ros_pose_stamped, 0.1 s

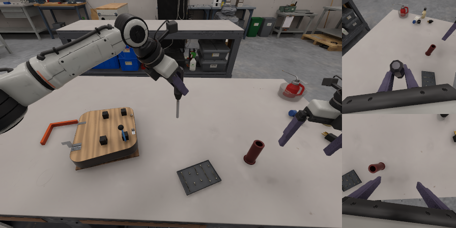R 479 -435 166, 0 3 -100, -22 -98 -3, 128. L 627 -19 289, 37 -47 -80, -79 -61 0, 31. Base. Camera 155 3 578, 76 2 -66, 3 -100 0
right_pose: {position: {x: 0.4793, y: -0.4349, z: 0.1663}, orientation: {x: -0.994, y: 0.109, z: 0.001, w: 0.015}}
right_gripper: {position: 0.1278}
left_pose: {position: {x: 0.6266, y: -0.0186, z: 0.2894}, orientation: {x: 0.852, y: -0.418, z: 0.284, w: 0.139}}
left_gripper: {position: 0.0311}
base: {forward: 0.0000, left: 0.0000, turn_left: 0.000}

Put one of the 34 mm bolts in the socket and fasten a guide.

right_pose: {position: {x: 0.4849, y: -0.4187, z: 0.1663}, orientation: {x: -0.999, y: 0.031, z: 0.003, w: 0.019}}
left_pose: {position: {x: 0.6263, y: -0.0184, z: 0.2904}, orientation: {x: 0.852, y: -0.418, z: 0.284, w: 0.139}}
left_gripper: {position: 0.0211}
